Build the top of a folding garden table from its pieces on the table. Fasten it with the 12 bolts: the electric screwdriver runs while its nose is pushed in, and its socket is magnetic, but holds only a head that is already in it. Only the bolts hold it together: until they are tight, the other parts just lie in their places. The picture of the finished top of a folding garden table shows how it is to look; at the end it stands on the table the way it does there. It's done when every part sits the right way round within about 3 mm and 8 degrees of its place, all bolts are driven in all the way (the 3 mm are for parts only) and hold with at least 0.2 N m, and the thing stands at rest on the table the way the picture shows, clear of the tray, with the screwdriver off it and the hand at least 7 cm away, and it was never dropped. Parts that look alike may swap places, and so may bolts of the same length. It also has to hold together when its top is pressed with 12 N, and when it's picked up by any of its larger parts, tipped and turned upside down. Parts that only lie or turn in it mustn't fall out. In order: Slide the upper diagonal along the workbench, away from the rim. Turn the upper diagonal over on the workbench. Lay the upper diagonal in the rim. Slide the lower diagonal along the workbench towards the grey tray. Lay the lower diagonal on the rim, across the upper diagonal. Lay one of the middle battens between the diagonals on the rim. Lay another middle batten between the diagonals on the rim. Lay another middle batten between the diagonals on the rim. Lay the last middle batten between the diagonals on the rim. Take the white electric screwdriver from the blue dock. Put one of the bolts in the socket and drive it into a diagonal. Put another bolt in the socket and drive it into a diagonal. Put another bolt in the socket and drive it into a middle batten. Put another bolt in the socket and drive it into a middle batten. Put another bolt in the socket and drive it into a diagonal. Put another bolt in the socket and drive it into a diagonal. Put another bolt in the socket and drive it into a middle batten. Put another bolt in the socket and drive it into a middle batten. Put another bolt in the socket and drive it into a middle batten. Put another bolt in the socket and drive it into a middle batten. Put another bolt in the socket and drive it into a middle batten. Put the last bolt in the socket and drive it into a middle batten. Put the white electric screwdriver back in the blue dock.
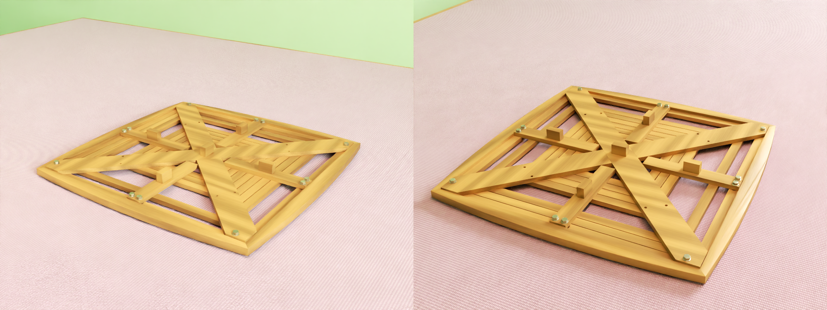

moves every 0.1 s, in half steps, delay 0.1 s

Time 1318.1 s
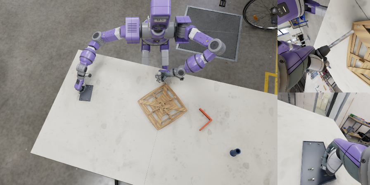C566 R370918440516598487437500423000t518540606i519553608m507545563r490543556e407863533 L521879438426534441550468419000t535436603i520463568m505464568r491466561e621805465

R566482478489484490500 L503474446510476525500
R569480475490482489500 L502472445509474527500
R571480476490482489500 L503474446509474527500
R574480475488482488500 L506474445509474527500r499492492
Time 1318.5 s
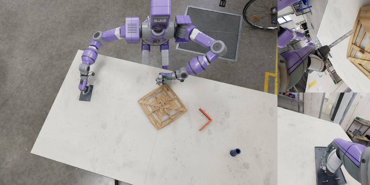C566 R384913435525595482447498415000t518540606i520553607m507545563r490543556e409865535 L522872426433525430568485428000t535436603i520463568m505464568r491467561e629817467

R575484474489482486500 L504474444507474528500e524578514
R573486473491482487500 L504472444504474529500
R572486474491482487500 L504472444504474529500r499492493
R572484474491482487500 L502472444504474529500
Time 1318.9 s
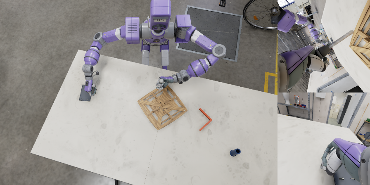C566 R400909429535591479458495410000t518540606i520553607m507545563r490543556e410868534 L523866414442516420582504442000t535436603i520463568m505464568r491467561e632832469

R572484474493482486500 L502476444501474529500
R570482474494482484500 L503476442500474529500i500491488e486574502
R571480472494482484500 L501474443500474529500
R570482474494482484500 L499472446497474530500
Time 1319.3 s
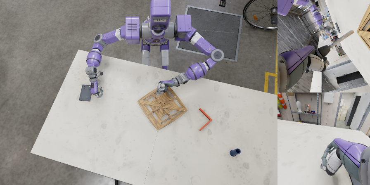C566 R415905424547586480469495405000t518540606i520553607m507545563r490543556e410869529 L524861401456507411588522458000t535436603i520463568m505464568r490466561e630847470

R573484473494482484500 L497474450498472528500i501491488
R573486473496482485500 L497476454499470526500
R575486474499482484500 L495478469505468522500
R576484474499482484500 L493484488510468520500
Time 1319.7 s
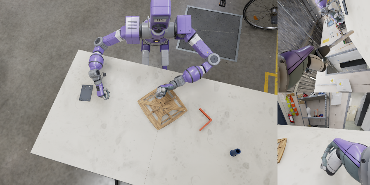C566 R431902418558580485481495402000t518540606i520553607m507545563r490543556e411872522 L525856391474499403589540476000t535436603i520463568m505464568r490466561e624853466

R573482473499482484500t501503499 L491488505513468515500
R571482472499482484500 L490494513515468514500
R570482469501482483500 L488494516515468514500e462504473
R571482472501484483500 L488496516515468516500
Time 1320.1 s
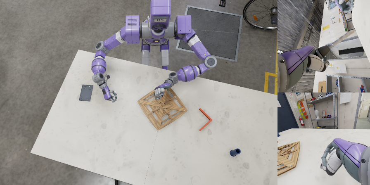C566 R445899413567573491492495400000t518541606i520553607m507545563r490543556e414874515 L524854391494506400587550497000t535436603i520463568m505464567r490466561e620853463

R573482473503484484500 L488494516515466516500
R570482474502484486500 L488494516514468518500m501492493
R568480473502482486500 L488492516513468519500e440522478
R568482473504482487500 L489494515511470519500
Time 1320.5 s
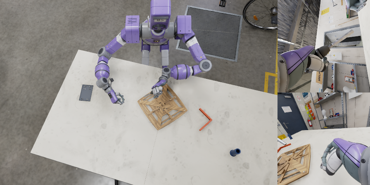C566 R462894407577564503506498400000t518541606i520553607m507545563r490543556e420878501 L523854394518518403576560525000t535436602i520463568m506464567r490466561e607859457

R560486477505486489500 L492494512507474517500
R544490483504490491500 L494496508505478513500
R524494491 L495496506m500491494
R508498497 L496496503501496503500i502491488
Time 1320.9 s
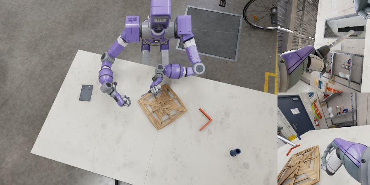C566 R473891403581558513516500401000t518541606i520553607m507545563r490543556e425879493 L522853397532525409564565540000t535436602i520463568m506464567r490466561e597862455

L499498502r500493492
Lm499492493
L499500502502500501500
hold
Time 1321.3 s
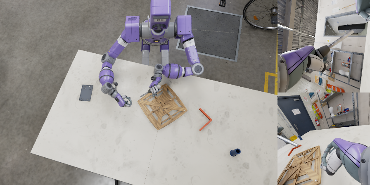C566 R474891403581558513515500401000t518541606i520553607m507545563r490543556e425879493 L522853397533525409564566541000t535436602i520463568m506464567r491466561e597862455

L500498500
hold
Li501491488
Lr499493493
L500500500501500503500m500491494
hold
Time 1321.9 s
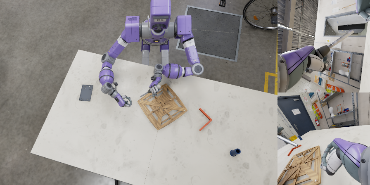C566 R474891403581558513515500401000t518541606i520553607m507545563r490543556e425879493 L522853397533526409563566541000t535436602i520463568m505464567r491466561e597862455

hold
hold
hold
Li500491489
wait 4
Li501491489
hold
L497500501500500500500
L486510498496504498500
L470522493492510498500e490506498
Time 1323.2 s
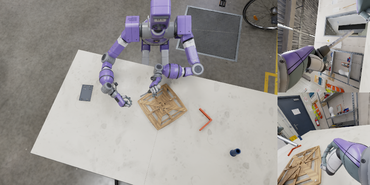C566 R474891403581558513515500401000t518541606i520553607m507545563r490543556e425879493 L522853397532526409563566541000t535436602i520463568m506464567r490466561e597863455

L455536487486514498500
L446540488483516499500
R500498500 L448540488487514498500
L460532492494508499500i502491489e470510499
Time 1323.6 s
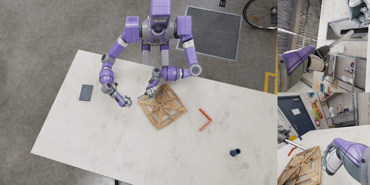C566 R474891403581558513515500401000t518541606i520553607m507545563r490543556e425880493 L511860394524515404568568527000t535436602i520463568m506464567r490466561e592867455

Rt501504498 L470526493
L476520495
L486514498
Li501491489r500492493
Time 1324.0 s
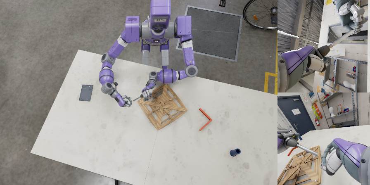C566 R474891403581558513515500401000t518541606i520553607m507545563r490543556e425880493 L505866393522513403569568525000t535436602i520463568m506464568r490466561e587868455

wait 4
Lm499492493
hold
hold
hold
Lr499493493
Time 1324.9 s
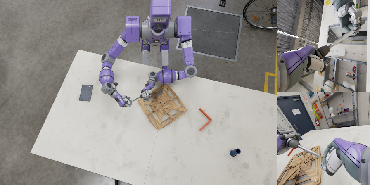C566 R474891403581558513515500401000t518541606i520553607m507545563r490543556e425880493 L505866393522513403569568525000t535436602i520463568m505464567r491466561e587868455

hold
Ri500496498
hold
Lm500492494
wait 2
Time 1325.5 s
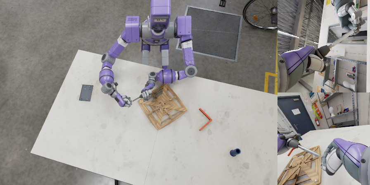C566 R474891403581558513515500401000t518541606i519553607m507545563r490543556e425880493 L505866393522513403569568525000t535436602i520463568m505464567r491466561e587868455

hold
Li500491489
hold
hold
Li501491489m500492493
hold
hold
Rt500504498
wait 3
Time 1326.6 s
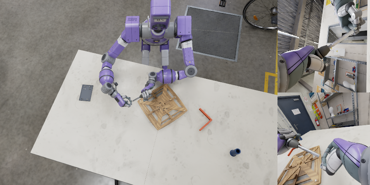C566 R474891403581558513515500401000t518541606i519553608m507545563r490543556e425880493 L505866393522513403569568525000t535436602i520463568m505464567r490466561e587868455

hold
R500498500
R504496500t500503499
R508494497m500500501
R510494498r500500501 Li502491489
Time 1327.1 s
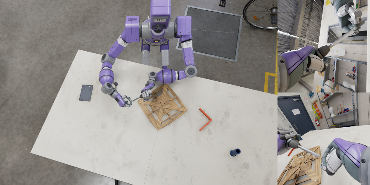C566 R474891403581558513515500401000t518541606i519553608m507545563r490543556e425880493 L505866393522513403569568525000t535436602i520463568m505464567r490466561e587868455

R509494500i500497498 Lm501491494
R506496501m500500501
R503498499i501497498
hold
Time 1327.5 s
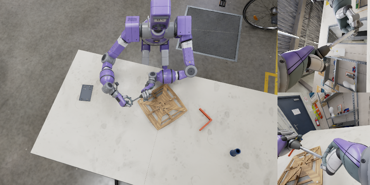C566 R476889402581558513515500401000t518541606i519553608m507545564r490543557e426880492 L505866393522513403569568525000t535436602i520463568m506464568r491466561e587868455

Rm500500501r500499501
R501500503 Li501491489m499492493
hold
R501498503
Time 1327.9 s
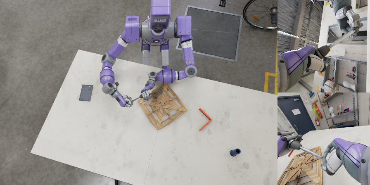C566 R476890403581558513515500401000t518541606i519553608m507545565r490542558e426880492 L505866393521513403569568525000t535436602i520463568m506464567r491466561e587868455

R499498502
R499498502t501502499
R499498502
R500498500
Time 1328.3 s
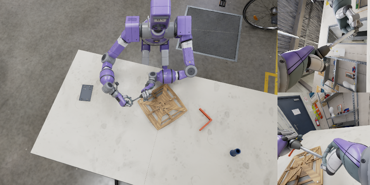C566 R476889403581558513515500401000t518541606i519553608m507545565r490542558e425879493 L505866393521513403569569525000t535436602i520463568m505464567r491466561e587868455

R501498498
R504498497
R504500500
Li501491489
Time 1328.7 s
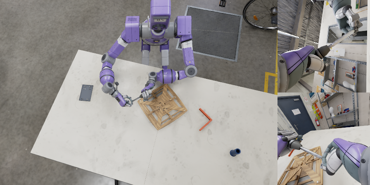C566 R476889402581558513515500401000t518540606i519553608m507545565r490542558e426879492 L505866393522513403569569525000t535436602i520463568m505464567r491466561e587868455

R504498502
R500500500
R496504500
R494506499
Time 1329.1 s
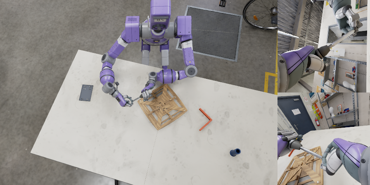C566 R476889403581558513515500401000t518540606i519553608m507545565r490542558e426880492 L505866393521513403569568525000t535436602i520463568m505464567r491466561e587868455

R491508500
R491508500
R491508500
Lm500491494
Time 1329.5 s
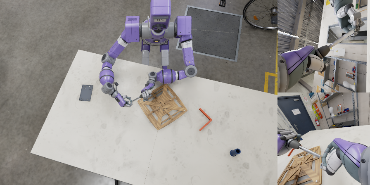C566 R474891403581558513515500401000t518540606i519553608m507545565r490542558e426880493 L505866393522513403569568525000t535436602i520463568m505464567r491466561e587868455

hold
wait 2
R500502500
hold
R500500500
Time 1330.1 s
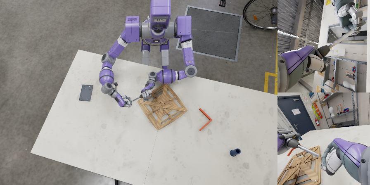C566 R474891402581558513515500401000t518540606i519553608m507545565r490542558e426880493 L505866393522513403569568525000t535436602i520463568m506464568r491466561e587868455

Rt500503498 Li500491488
hold
Lm500492493
hold
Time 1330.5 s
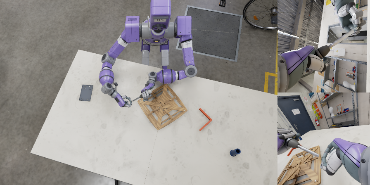C566 R474891402581558513515500401000t518540606i519553608m507545565r490542558e426880493 L505866393522513403569568525000t535436602i519463568m506464567r490466561e587868455

hold
Li501491489
hold
hold
Lr500493493
hold
hold
hold
hold
Li502491489
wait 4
Li501491489
hold
hold
Lm499491494r499493493
hold
R502498501
R504494500
R504490500
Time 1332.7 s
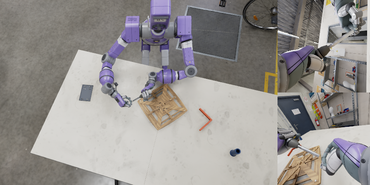C566 R474891402581558513515500401000t518540606i519553608m507545565r490542558e426880493 L505866393522513403569568525000t535436602i520463568m505464568r490466561e587868455

R507490499
R506494501
R506496501
R503498499 Lm500492493
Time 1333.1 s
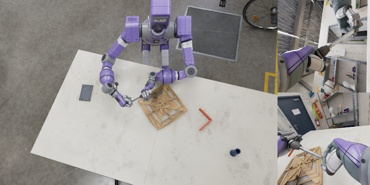C566 R475889402581558513515500401000t518540606i519553608m507545565r490542558e426879492 L505866393522513403569568525000t535436602i520463568m505464568r490466561e587868455

R503498499
R503500499
R504502502
R503502504 Li500491489
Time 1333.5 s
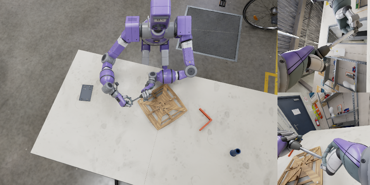C566 R476889402581558513515500401000t518540606i519553608m507545565r490542558e426879492 L505866393522513403569568525000t535436602i520463568m505464567r490466561e587868455

R500500504
R498496504 Lm500491494
Li501491489
hold
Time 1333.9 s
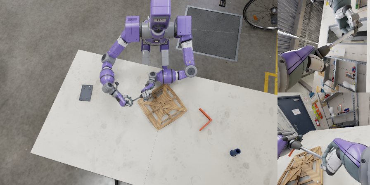C566 R476889403581558513515500401000t518540606i519553608m507545565r490542558e425880493 L505866393521513403569568525000t535436602i519463568m505464568r490466561e587868455

R499498497
hold
R501498498
hold
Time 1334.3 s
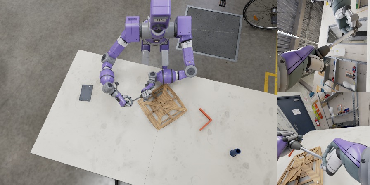C566 R476889403581558513515500401000t518540606i519553608m507545565r490542558e426879492 L505866393522513403568569525000t535436602i520463568m505464568r490466561e587868455

R502500501
L500500500
hold
R496504498
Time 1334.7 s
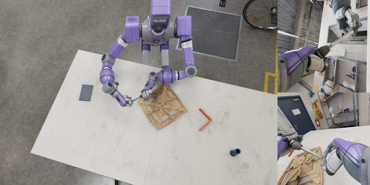C566 R476889403581558513515500401000t518540606i519553608m507545565r490542558e426879492 L505866393522513403568569525000t535436602i520463568m505464568r490466561e587868455

R494506499
R491508500 Li502491489
R489510499 L500498500
R489508499 Lm501492493
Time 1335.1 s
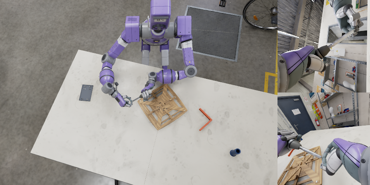C566 R474890402581558513515500401000t518540606i520553607m507545565r490542558e426880492 L505866393522513403569569525000t535436602i520463568m505464568r490466561e587868455

R494506499
Li501491489
Lm500492493
hold
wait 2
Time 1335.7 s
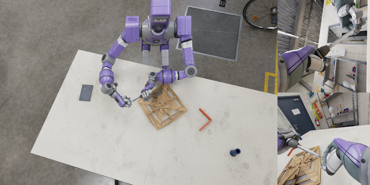C566 R473891402581558513515500401000t518541605i520552607m507545565r490542558e426880493 L505866393522513403569568525000t535436602i520463568m506464567r491466561e587868455

Lm499492494
hold
hold
hold
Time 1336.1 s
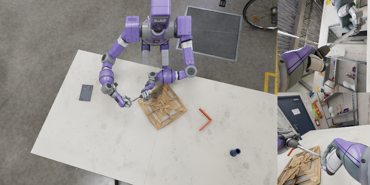C566 R473891402581558513515500401000t518541605i520552607m507545565r490542558e426880493 L505866393522513403569568525000t535436602i520463568m505464567r491466561e587868455

hold
hold
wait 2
Lr500493492
Li500491489
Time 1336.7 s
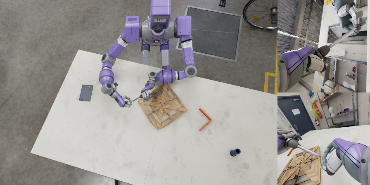C566 R473891402581558513515500401000t518541605i520552607m507545565r490542558e426880493 L505866393522513403569568525000t535436602i520463568m505464567r491466561e587868455

hold
hold
Li501491489r500493493
hold
hold
hold
Lr499493493
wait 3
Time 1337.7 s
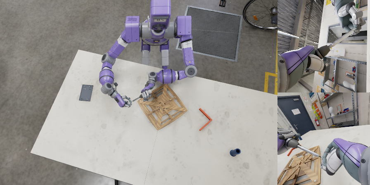C566 R473891402581558513515500401000t518541605i520552607m507545565r490542558e426880493 L505866393522513403569568525000t535436602i520463568m505464567r491466561e587868455

hold
hold
hold
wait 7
Li502491489
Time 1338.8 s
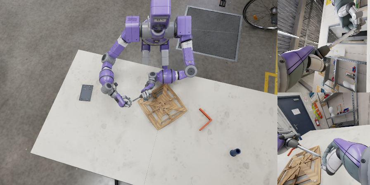C566 R473891402581558513515500401000t518541605i520552607m507545565r490542558e426880493 L505866393522513403569568525000t535436602i520463568m505464567r491466561e587868455

hold
Lm500492494
Rt500502499i500499500 L504496497
Rt500500499i500501500m500499503r500499503 L515488492502500496500
R498502499t500497501i499504501m500500506r500499505 L527484480503500488500i501491489
R495506496499502502500t500495501i499506501m500500506r500498507 L535494455506502478500
R494512488500508504500m500500506r500499506 L535506430507504468500e535456488
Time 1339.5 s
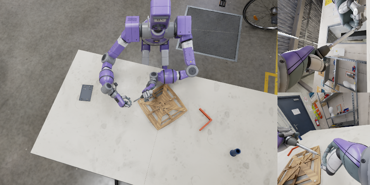C566 R473892402581558512515500401000t518540606i519554607m507544569r490541561e426880492 L509864390522513403572564525000t535436602i520463568m506464567r491466561e592865454

R504512478498514508500m500500502 L535514421508504464500
R515510469498520513500m500500502 L534514419507502461500e520450485
R521506466499524517500m500500502 L537514418507502461500
R520506463499526517500 L535512417507504461500
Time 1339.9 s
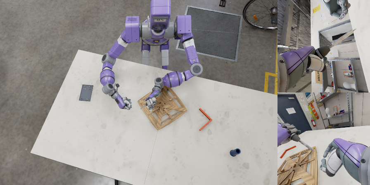C566 R474894398578562505506500400000t518536606i519558608m507544573r490540566e426880492 L515866375524511403586545526000t535436602i520463568m505464567r491466561e595857452

R521508461499526517500 L538514416507504461500e502452486
R523510460500526518500 L535514417507504461500
R523508462502526519500 L534516419507504461500
R523508462502526519500 L534518423506502463500i500491489
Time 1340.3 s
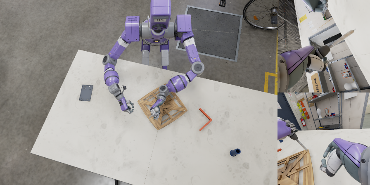C566 R478896388568573490486500401000t518536606i519558608m507544575r490540566e430880487 L523869356525507403596515525000t535436602i520463568m505464567r491466561e594847448

R521510461503526517500 L529526439505502471500
R519508465504524515500 L520530458504502482500
R516506472505520513500 L510536478504502491500
R511506481503514508500 L504532495e489512499
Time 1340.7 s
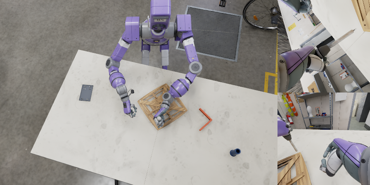C566 R482898380557580481469500405000t518536606i519558608m507544575r490540566e437881480 L529875344525505403597496525000t535436602i520463568m505464567r491466561e590847447

R507502490500508504500 L499520502
hold
Li501491489
Lm500492493
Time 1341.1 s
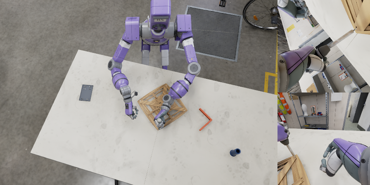C566 R483899378553582479464499407000t518536606i519558608m507544575r490540566e439881479 L529879344524505403597496524000t535436602i520463568m505464567r491466561e589848447

hold
hold
hold
hold
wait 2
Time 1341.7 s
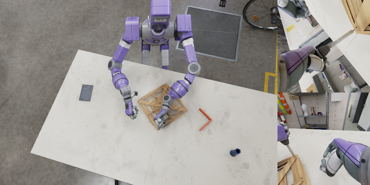C566 R483899378554582479464499407000t518536606i519558608m507544575r490540566e439881479 L529879344524505403597496524000t535436602i520463568m506464567r491466561e589848447

hold
hold
Li502491489
hold
Lm500491494
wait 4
Li501491489
hold
Lr499492494
Li500491488
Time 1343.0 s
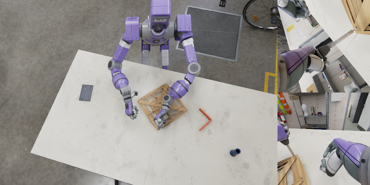C566 R483899378554582479464499407000t518536606i519558608m507544575r490540566e439881479 L529879344524505403597496524000t535436602i520463568m506464567r491466561e589848447

hold
hold
hold
hold
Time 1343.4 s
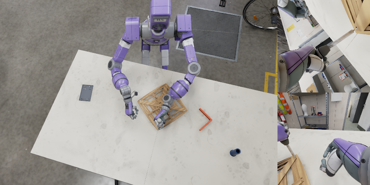C566 R483899378554582479464499407000t518536606i519558608m507544575r490540566e439881479 L529879344524505403597496524000t535436602i520463568m506463568r490466561e589848447

Lr500493493
hold
hold
Li501491488
Lm499492493
hold
Lr499493492
Lm500492493
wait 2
